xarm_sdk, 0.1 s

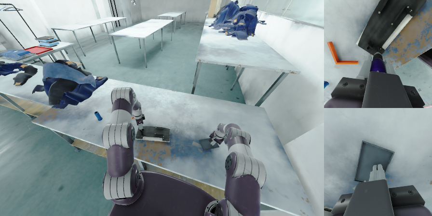R 566 -256 37, 0 0 -100, -52 -85 0, 2. L 468 358 162, 0 0 -100, -79 -62 0, 37. Base. Camera 21 25 907, 67 22 -71, 31 -95 0
right.set_servo_cartesian([566.3, -255.6, 37.0, 180.0, 0.0, -31.5])
right.set_gripper_position(17)
left.set_servo_cartesian([467.6, 357.7, 162.5, -179.9, -0.3, -51.9])
left.set_gripper_position(333)
base.move(0.0, 0.0, 0.0)

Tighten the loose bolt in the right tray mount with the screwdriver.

right.set_servo_cartesian([566.6, -255.6, 36.9, 179.9, 0.0, -31.5])
right.set_gripper_position(0)
left.set_servo_cartesian([467.6, 357.5, 157.6, -179.8, -0.3, -51.9])
left.set_gripper_position(0)
base.move(0.0, -0.1, 0.0)
